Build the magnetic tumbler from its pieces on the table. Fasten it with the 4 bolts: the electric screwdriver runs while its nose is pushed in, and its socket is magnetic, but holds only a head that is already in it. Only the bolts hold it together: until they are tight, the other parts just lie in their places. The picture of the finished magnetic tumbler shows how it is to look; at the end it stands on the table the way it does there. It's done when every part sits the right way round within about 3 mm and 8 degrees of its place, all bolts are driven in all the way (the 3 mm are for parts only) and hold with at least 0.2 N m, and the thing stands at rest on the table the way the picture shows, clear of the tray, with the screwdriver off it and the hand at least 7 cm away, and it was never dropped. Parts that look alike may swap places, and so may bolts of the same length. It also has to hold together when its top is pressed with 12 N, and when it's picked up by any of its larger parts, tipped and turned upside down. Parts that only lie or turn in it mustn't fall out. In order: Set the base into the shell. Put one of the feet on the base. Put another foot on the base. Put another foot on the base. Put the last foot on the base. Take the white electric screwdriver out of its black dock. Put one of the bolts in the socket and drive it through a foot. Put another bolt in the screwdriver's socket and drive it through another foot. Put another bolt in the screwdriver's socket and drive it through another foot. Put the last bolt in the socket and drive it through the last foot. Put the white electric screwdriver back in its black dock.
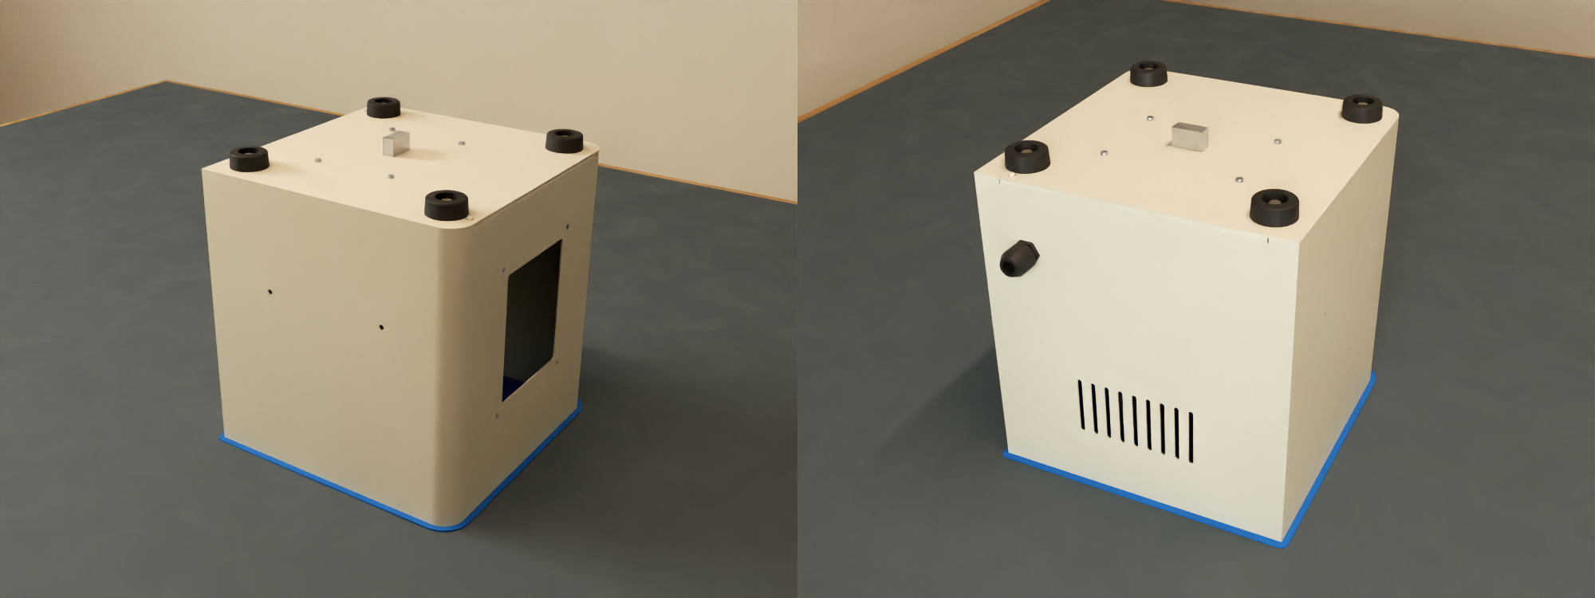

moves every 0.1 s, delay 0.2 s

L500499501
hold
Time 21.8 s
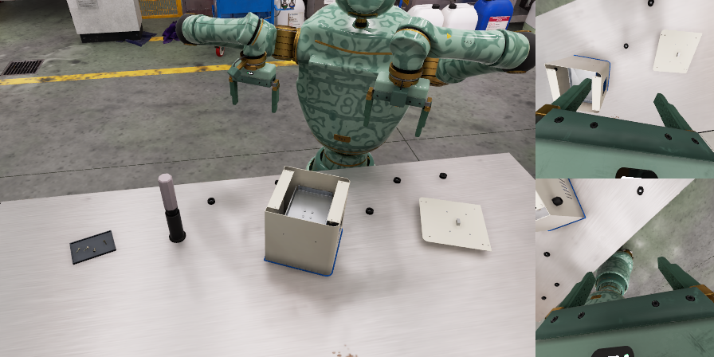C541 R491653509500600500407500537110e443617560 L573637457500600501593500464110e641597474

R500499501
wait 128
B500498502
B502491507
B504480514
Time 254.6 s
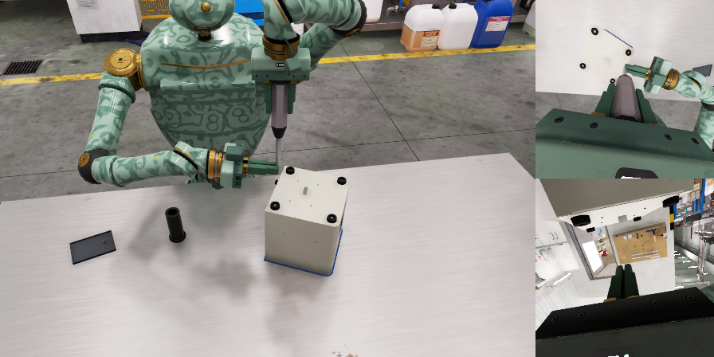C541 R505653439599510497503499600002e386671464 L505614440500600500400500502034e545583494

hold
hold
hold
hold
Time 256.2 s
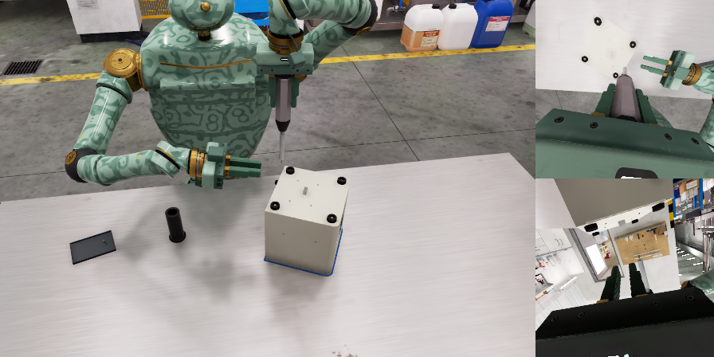C541 R492654439599513497505489599017e377671467 L508616450500600500400500502034e552583499

R474512501526506510500 L510523532
R475511501525507510500 L508522524
R474511500525507510500 L506520516
R474512500524508510503 L503515508
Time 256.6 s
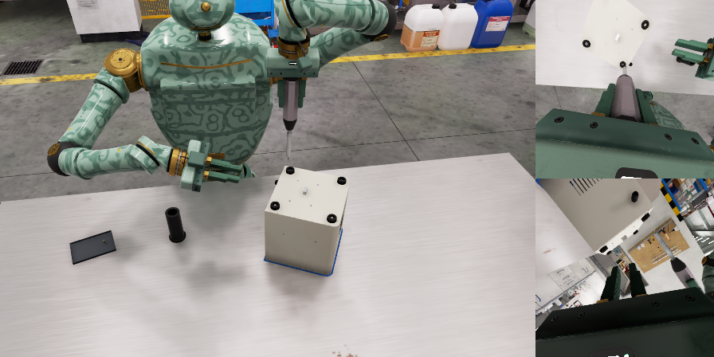C541 R480659440596528497516454587017e366667469 L513626464500600500400500502034e567590506

R474512500524509510500 L501507504
R475511501524510510496
R476511501523511510500
R476512501522512510500
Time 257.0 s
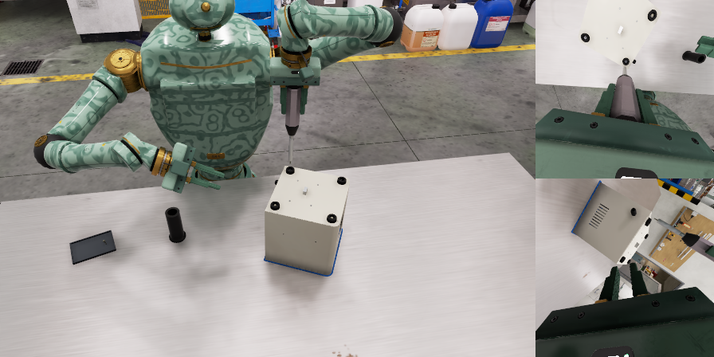C541 R468665440590544498537427558016e356662471 L514631467500600501400500502034e571595507

R475513500522513509500
R475513500522513509500
R476511500521514510500
R476511500521515510500
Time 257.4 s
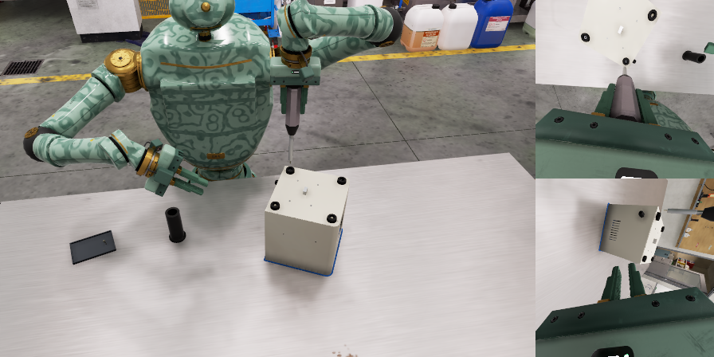C541 R458670440584555498553420527015e351659474 L514631467500600501400500502034e571595507

R474512501520516510503
R474512501519516510497
R475511501519517510500
R475512500518518510500e491489506
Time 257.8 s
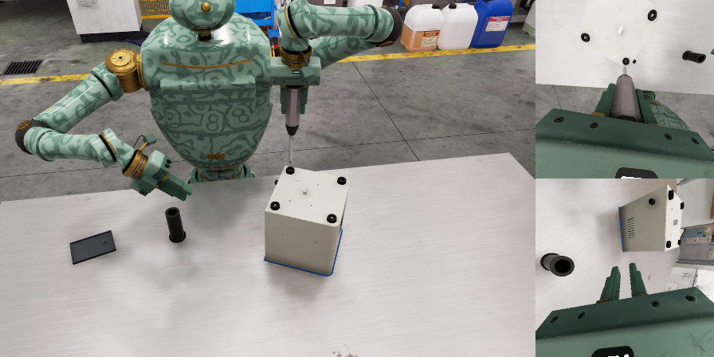C541 R446676441573568499567427484016e345654477 L514631467500600501400500502034e571595507

R475513500517518510500
R475513500517519510500
R474513501516520510500
R474513500515521510500
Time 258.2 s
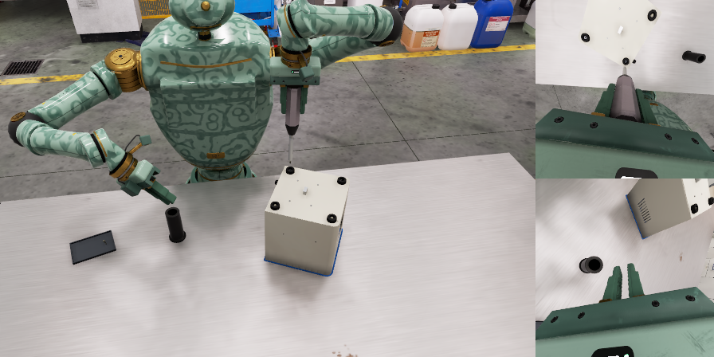C541 R435681441563578500566447447012e341651480 L514631467500600500400500502034e571594507

R475513500514521510503
R475514500514521510500
R475514500513522510495
R475514500512523510500
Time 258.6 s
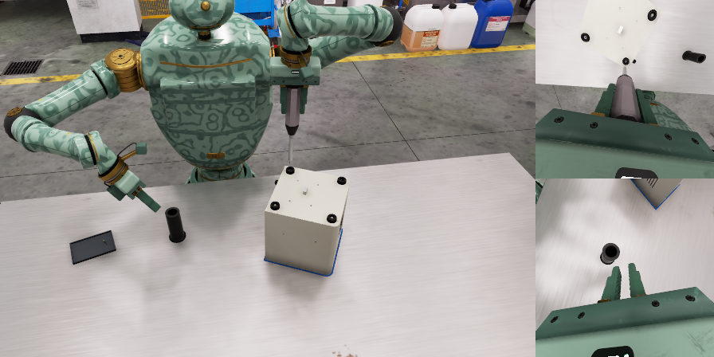C541 R425686441552585499553467422015e339649482 L514631467500600501400500502034e571594507

R475513501511523510500
R474514502510523510500
R475515501509523510500
R475516501509524510500
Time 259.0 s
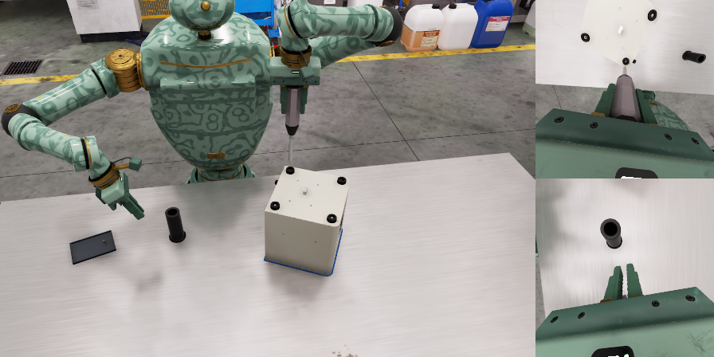C541 R414692441539592500525489404009e336648484 L514631467500600501400500502034e571594507

R475515500508525510500
R476514499506525510500
R477514500505525511500
R477514501505525510500
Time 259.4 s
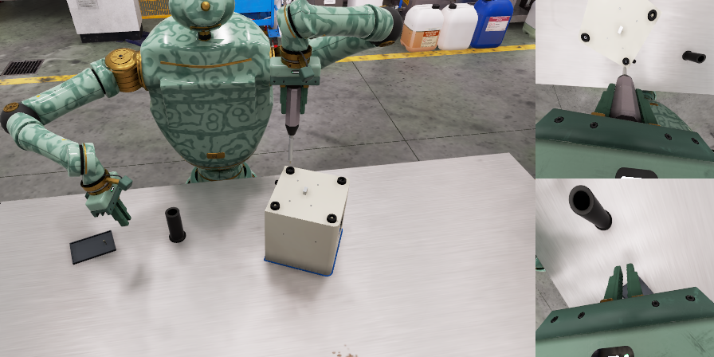C541 R404699441525597500489503401009e335648487 L514631467500600501400500502034e571594507

R477515500504525510500
R477518500503525510500
R477521501502523509500e499502502
R478523501501519508500
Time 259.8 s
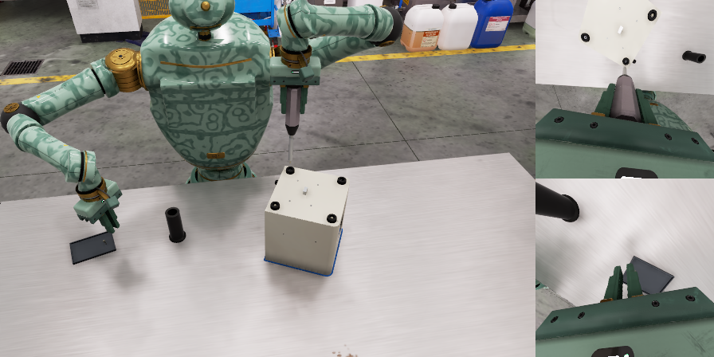C541 R393707441508600500448505415009e334650488 L514631467500600500400500502034e571594507

R484521501500511505500
R491518501
hold
R499502501
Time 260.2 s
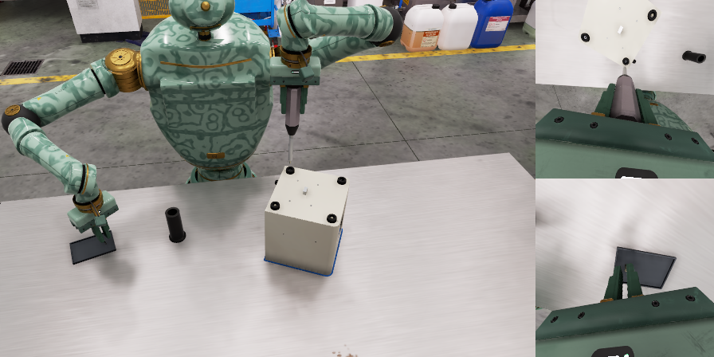C541 R386716441501600501433501426009e333651489 L514631467500600501400500502034e571594507

hold
hold
hold
hold
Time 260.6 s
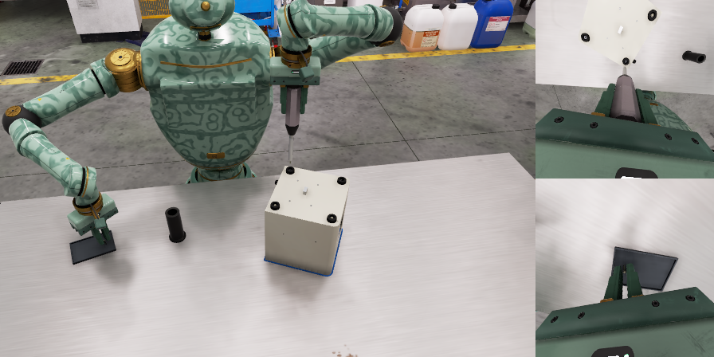C541 R386717441501600500433501426009e333652490 L514631467500600500400500502034e571594507

hold
hold
hold
hold
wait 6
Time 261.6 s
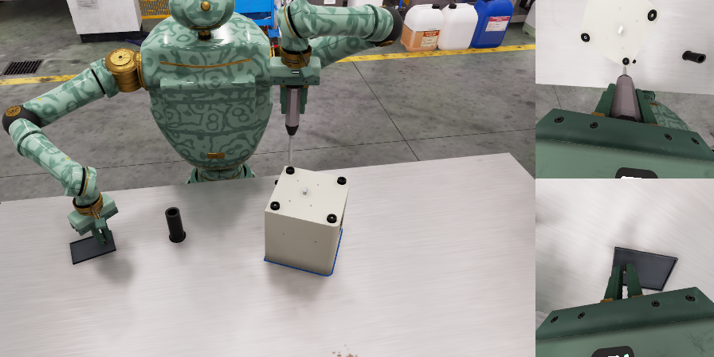C541 R386717441501600500433501425009e333652490 L514631467500600501400500502034e571594507

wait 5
L500499498
L500500492
L499501489
L499501491
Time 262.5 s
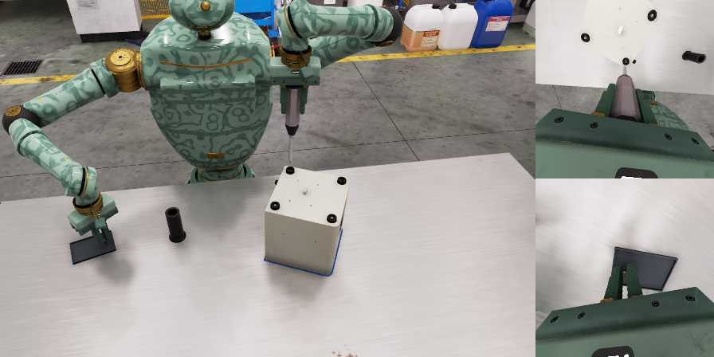C541 R386717441501600500433501425009e333652490 L514631467500600500400500502034e571594507

L499502495
L500503499
L500502501
L500500501
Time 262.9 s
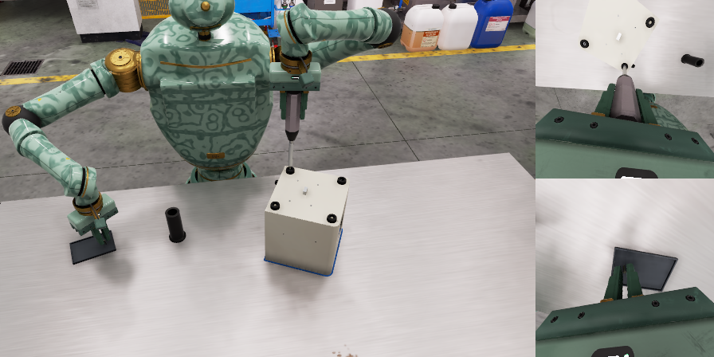C541 R386717441501600500433501425009e333652490 L514633463500600501400500502034e570595505

hold
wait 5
L500500501
L500503501
L500504501
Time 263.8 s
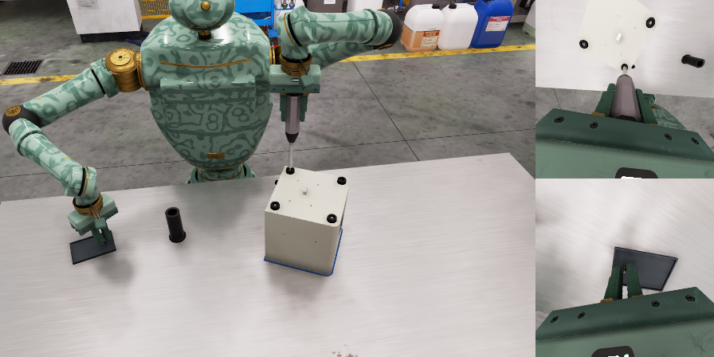C541 R386717441501600500433501425009e333652490 L514634463500600501400500502034e570595505

L500505501
hold
hold
hold
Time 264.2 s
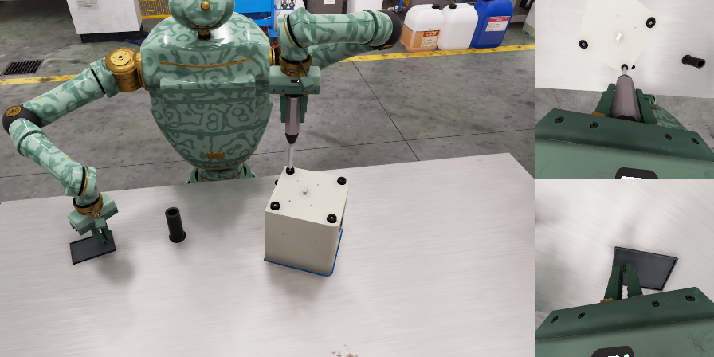C541 R386717441501600500433501425009e333652490 L514635463500600500400500502034e571596505

R500499500 L500500501
L500501501
L500502500
L500503500
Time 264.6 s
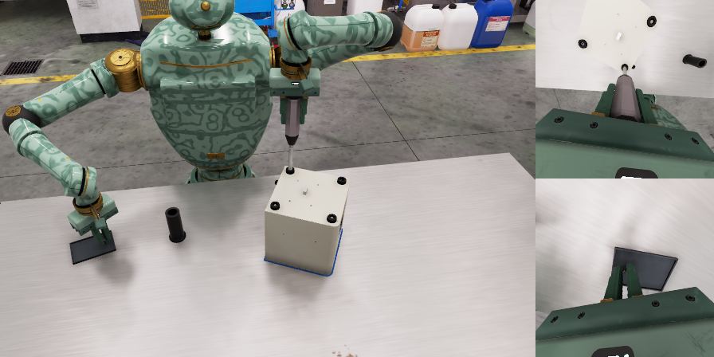C541 R386717441501600500433501425009e333652490 L514636463500600501400500502034e571596504

hold
hold
L500502500
hold
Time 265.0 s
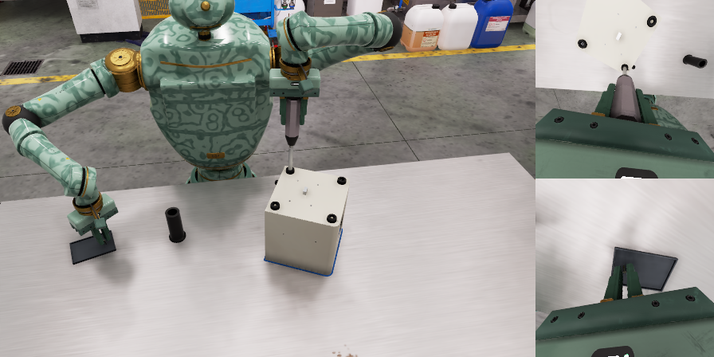C541 R386717441501600500433501425009e333652490 L514636463500600501400500502034e571597504

hold
Le503512493
hold
L500503500
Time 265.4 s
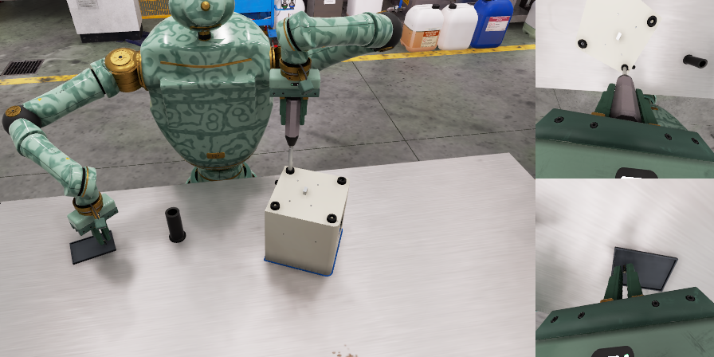C541 R386717441501600500433501425009e333652490 L514636463500600501400500502034e571597504

L500503500
hold
L500503500
hold
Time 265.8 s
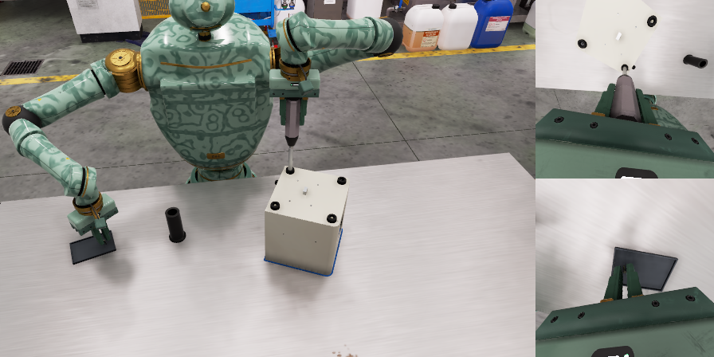C541 R386717441501600500433501425009e333652490 L514637463500600501400500502034e571599502

L500503500
hold
L500503500
hold
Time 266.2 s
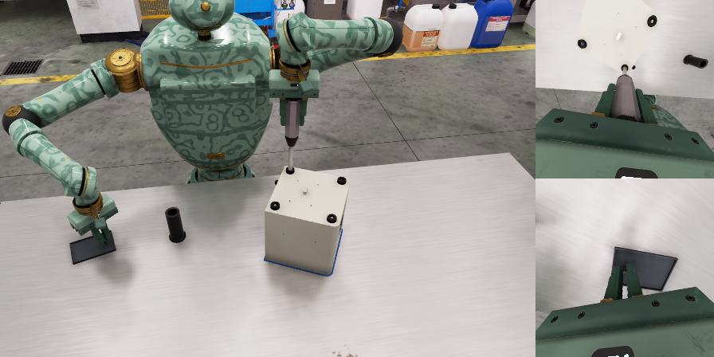C541 R386717441501600500433501425009e333652490 L514637463500600501400500502034e571599502

hold
hold
hold
hold
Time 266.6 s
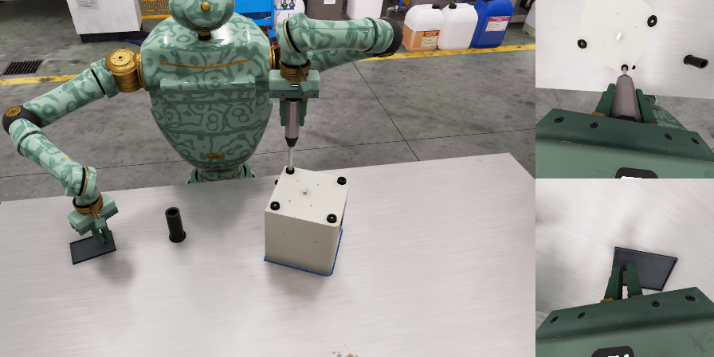C541 R386717441501600500433501425009e333652490 L514637463500600501400500502034e571600502

L500503500
hold
L500503500
hold
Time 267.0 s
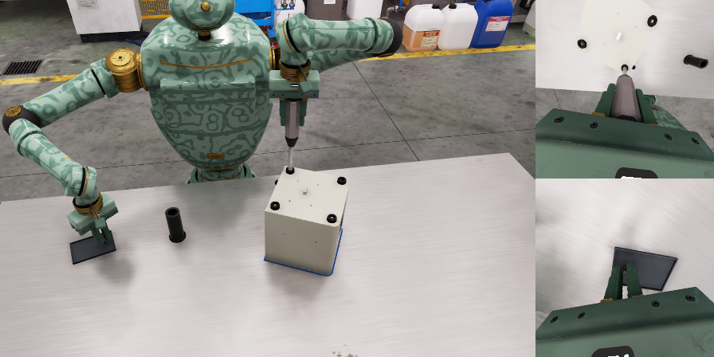C541 R386717441501600500433501425009e333652490 L514637463500600501400500502034e571600502

L500503500
hold
hold
hold
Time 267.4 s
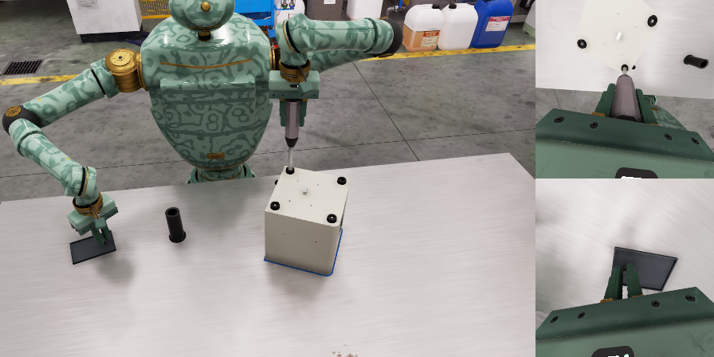C541 R386717441501600500433501425009e333652490 L514637463500600501400500502034e571600502

Le503511495
L500503500
hold
hold
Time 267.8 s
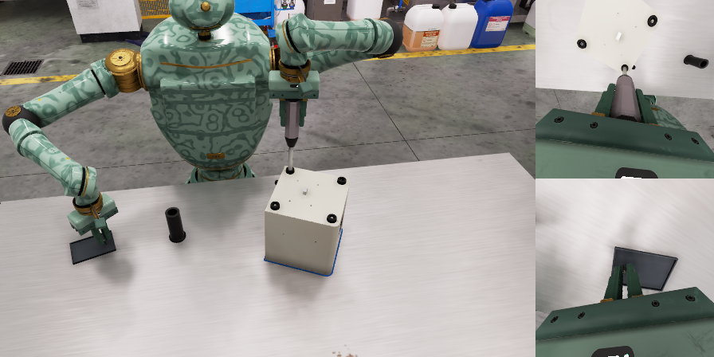C541 R386717441501600500433501425009e333653490 L514638463501600500400501502034e572602501

R500501500 L500503500
R501504500
R501505500 L500504500
R501505500
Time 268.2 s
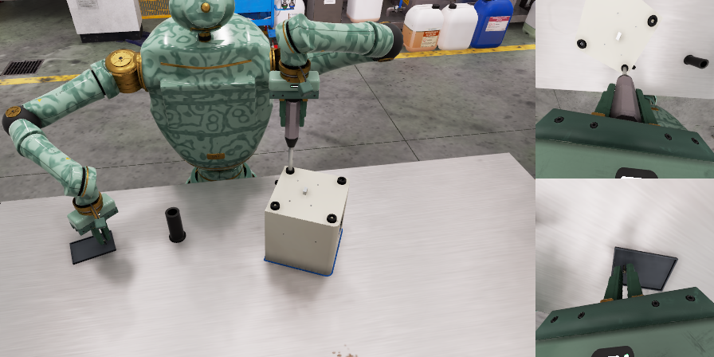C541 R386718441501600500433501425009e333653489 L514638463501600500400501502034e572602501

R501504500
R500504500
R500503500
R500503500 L500504500
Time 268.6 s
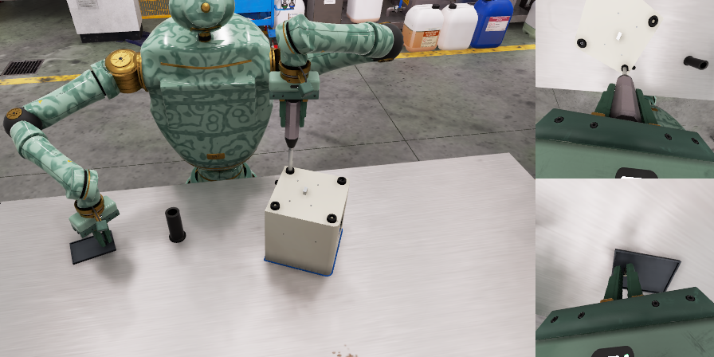C541 R386719441501600500433501425009e333654489 L514638463500600500400500501034e572602501

R500503500
R500504500
R500504500
R501503500
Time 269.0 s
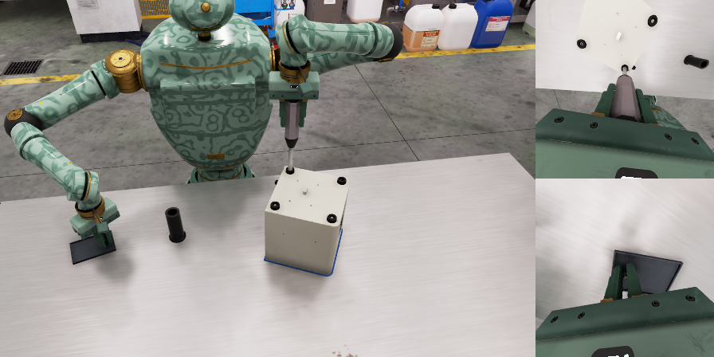C541 R386721441501600500433501425009e334654489 L514638463501600500400501502034e572602501

R500500500
hold
hold
hold
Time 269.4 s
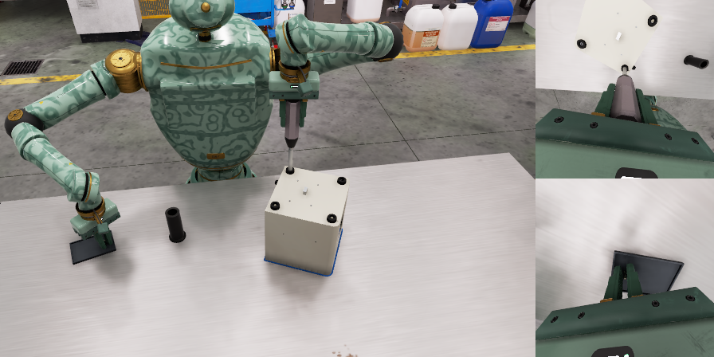C541 R386722441501600500433501425009e334655489 L514638463501600500400501502034e572602501

hold
hold
R500500500500500500491
hold
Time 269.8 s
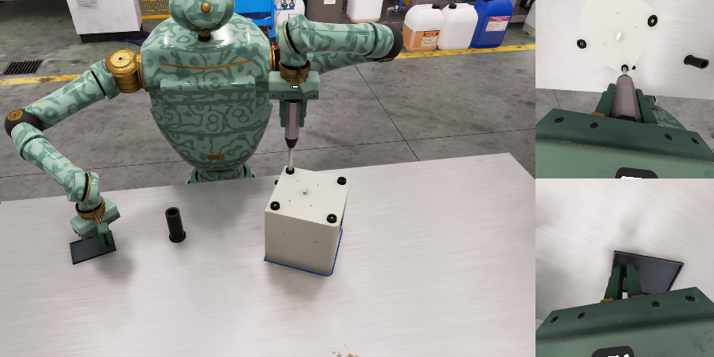C541 R386722441501600500433501425009e334655489 L514638463501600500400501502034e572602501

hold
hold
hold
hold
hold
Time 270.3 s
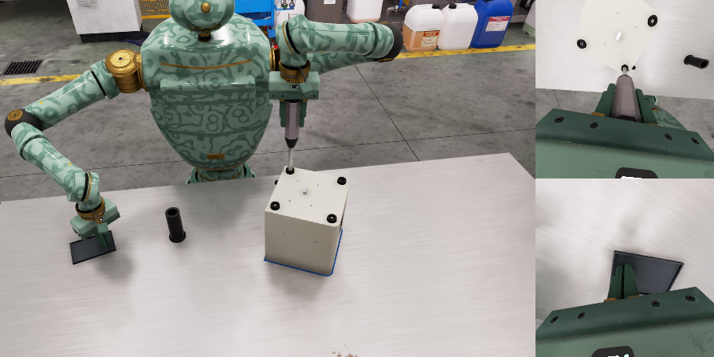C541 R386722441501600500433501425002e334655489 L514638463501600500400501502034e572602501

hold
hold
hold
hold
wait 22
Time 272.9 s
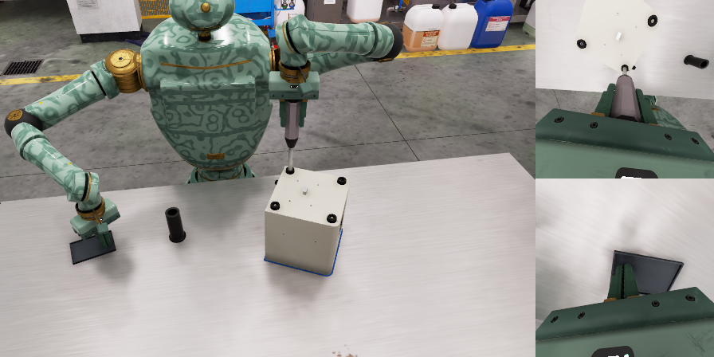C541 R386722441501600500433501425002e334655489 L514638463501600500400501502034e572602501

hold
hold
hold
hold
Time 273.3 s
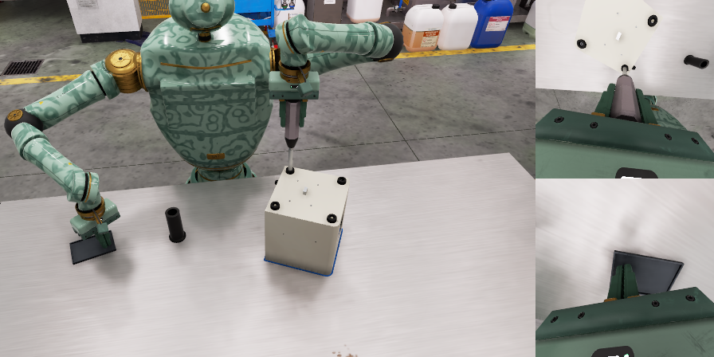C541 R386722441501600500433501425002e334655489 L514638463501600500400501502034e572602501

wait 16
R501498500 L500502500
R503488500500499499500 L500493499
R507476500500496498500 L499481498
R515472500499487495500 L495472488
R522475501499478492500 L490466477
R525479500498474491500 L486470468
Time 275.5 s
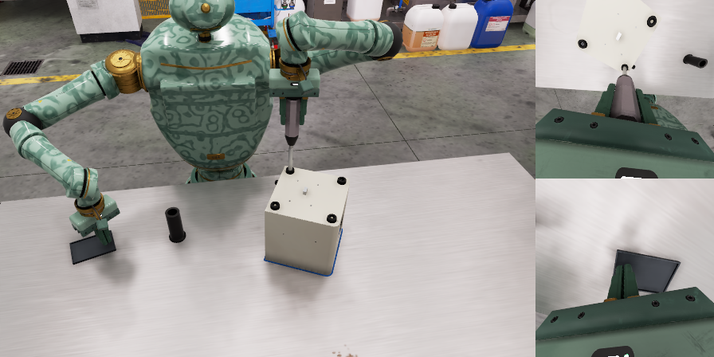C541 R388716441502600500435502424002e333653489 L514635462500600501400500502034e571600501

R526481500497474490500 L484474465
R526484501496474489500 L485476466
R525485501495474489500 L487477470
R526485501494474489500 L491479479
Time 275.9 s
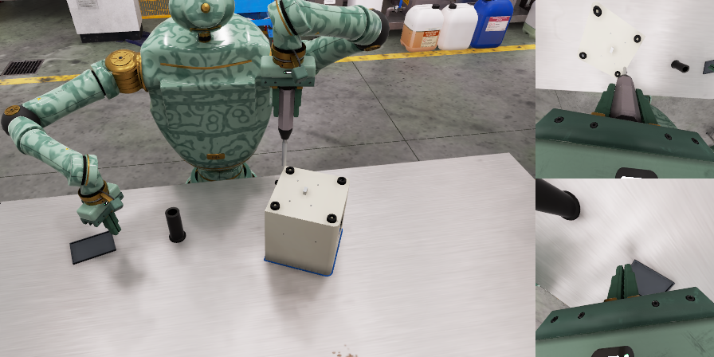C541 R398707441515599500467505406002e334650487 L508622450500600501400500502034e558591496

R527485501493474489500 L495481488
R527486501491475490500 L499487496
R526486501490476490500
R527486501490476490500 L500498501
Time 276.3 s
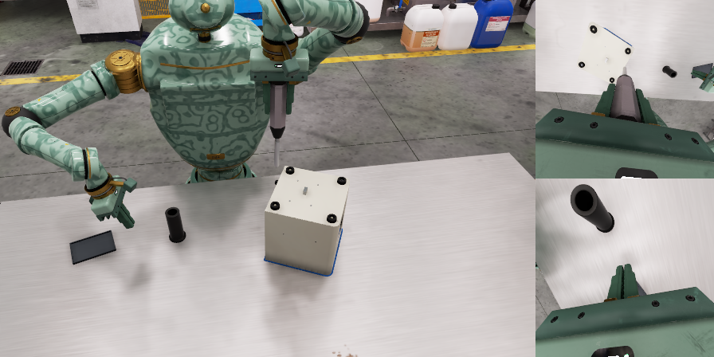C541 R409700441531595501506499400002e336650485 L504613440500600501400500502034e546585492

R527486501489476490500
R527486501488476489500
R527486501487477489500e505501495
R527487500486478489500
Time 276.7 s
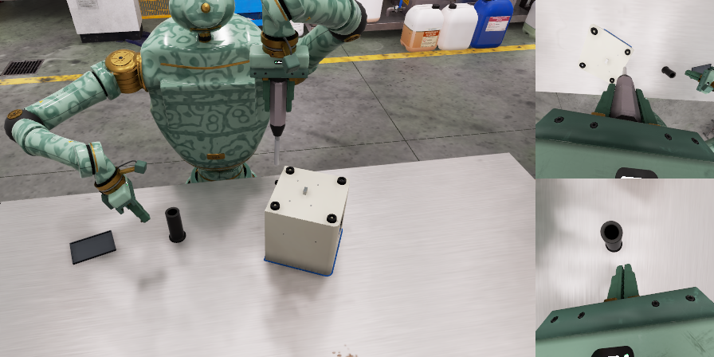C541 R420695441544590500540480411002e338651483 L504612440500600500400500502034e545585492

R528487500485478490500
R528488500484478490500
R527487500484479490500
R527486501483480489500
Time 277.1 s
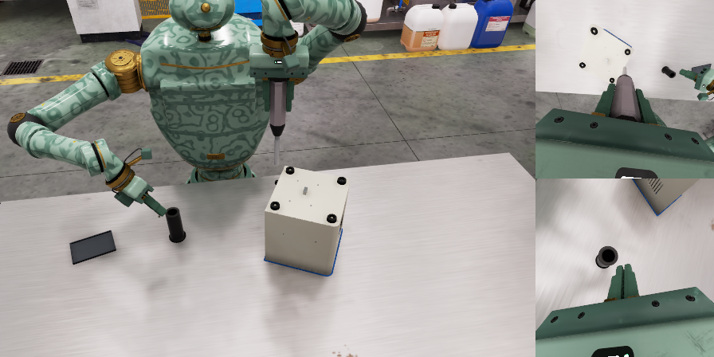C541 R432689440557582500563456436002e341653480 L504612440500600500400500502034e545585492

R527486501482481489500
R526487501481482490500
R527487500480482490500
R527487500480483490500
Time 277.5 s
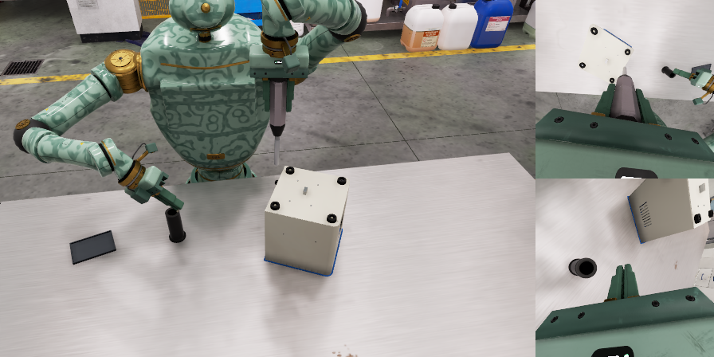C541 R444684440569572499569434471002e345656477 L504612440500600500400500502034e545585492

R527487501480484489500
R526487501479484489500
R525487502477485490500
R526487502477487490500
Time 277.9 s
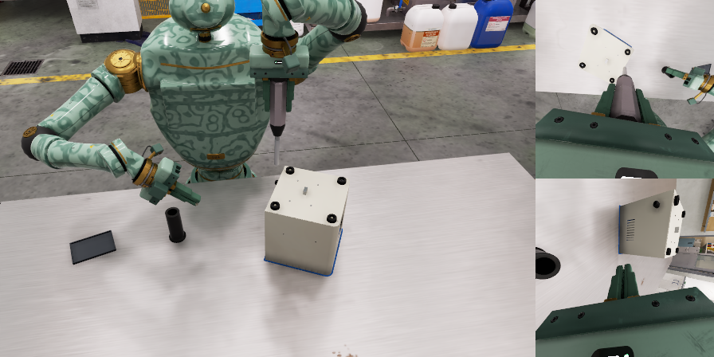C541 R456678439579561499560421511002e350659474 L504612440500600500400500502034e545585492

R527486502477487490500
R527487501476488490500
R527487501476489490500
R527487501475490489500
